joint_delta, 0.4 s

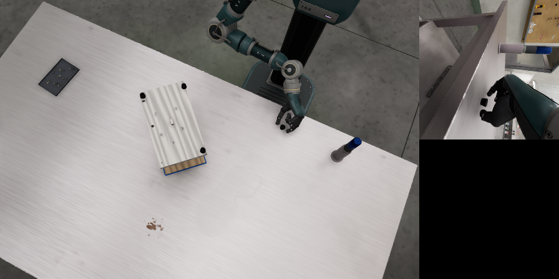R joints 19 25 -78 117 -26 -62 0, 389 87 18, 74 -20 -65, 27 96 0, 21, tips 15 21 124, 15 72 126, 6 43 74, -10 40 66, -21 39 60. Torso joints 696. Base. Camera 943 26 1310, -28 -13 -95, -44 90 1

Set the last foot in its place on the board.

R496500500491494510506490t500507500i500492500m500500499r500500499l500500500
